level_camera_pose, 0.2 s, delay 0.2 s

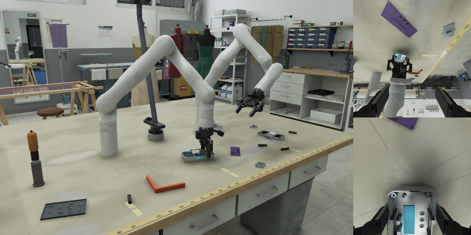R 152 566 1367, 0 100 0, 24 0 -97, 79. L 354 367 1429, -62 65 -45, 59 0 -81, 85. Camera 599, 0 27 96, 100 0 0
R538642592500600500524500403079 L589592607438565455559500419085

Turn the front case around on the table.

R538641592500600500524500403069
